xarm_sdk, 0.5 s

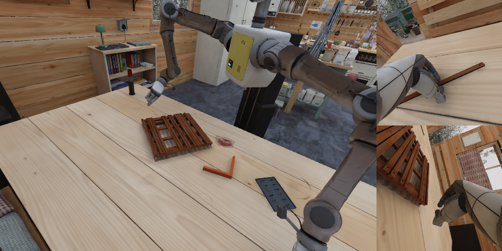R 617 -28 105, 63 13 -76, 14 95 27, 1, tips 18 38 122, 19 63 124, 7 47 80, -11 44 71. L 331 834 4, 25 -12 -96, -41 -91 0, 8, tips 17 -33 123, 18 -68 124, 7 -47 80, -11 -43 71. Base. Camera 647 894 605, -25 -78 -57, -97 24 9
right.set_servo_cartesian([617.4, -28.3, 104.5, 160.3, 35.7, 159.9])
right.set_gripper_position(4)
right.move_thumb(17.6, 38.2, 122.1)
right.move_index(18.8, 63.1, 123.7)
right.move_middle(7.2, 46.8, 79.9)
right.move_ring(-10.7, 43.6, 71.5)
left.set_servo_cartesian([330.6, 833.7, 3.7, 179.8, -16.0, -24.4])
left.set_gripper_position(64)
left.move_thumb(16.8, -33.4, 122.6)
left.move_index(18.2, -67.7, 123.8)
left.move_middle(7.0, -47.0, 79.6)
left.move_ring(-10.9, -43.5, 71.5)
base.move(0.0, 0.0, 0.0)

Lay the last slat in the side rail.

right.set_servo_cartesian([617.5, -27.9, 104.5, 160.3, 35.7, 159.9])
right.set_gripper_position(10)
right.move_thumb(17.4, 37.6, 122.4)
right.move_index(18.6, 63.6, 123.9)
right.move_middle(7.1, 46.8, 79.8)
right.move_ring(-10.7, 43.7, 71.8)
left.set_servo_cartesian([330.4, 834.0, 2.4, 179.7, -16.0, -24.3])
left.set_gripper_position(0)
left.move_thumb(17.7, -42.4, 120.9)
left.move_index(19.1, -59.9, 122.1)
left.move_middle(7.0, -47.1, 79.3)
left.move_ring(-10.9, -43.8, 71.3)
